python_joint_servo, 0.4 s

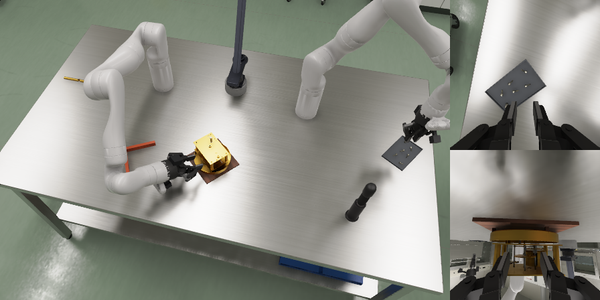R joints 3 73 -17 60 -29 92 -40, 470 -51 65, -69 56 -46, -62 -79 -2, 44. L joints -54 28 22 105 -14 51 64, 210 719 144, 0 -3 -100, 32 -95 3, 24. Camera 1139 258 1235, -54 -15 -83, -25 97 -1
right.servo_j([0.046, 1.281, -0.292, 1.044, -0.513, 1.608, -0.698])
right.gripper.move(0.044)
left.servo_j([-0.938, 0.483, 0.387, 1.839, -0.237, 0.892, 1.109])
left.gripper.move(0.024)

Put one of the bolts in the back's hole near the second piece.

left.servo_j([-0.978, 0.498, 0.302, 1.828, -0.196, 0.877, 1.336])
left.gripper.move(0.023)
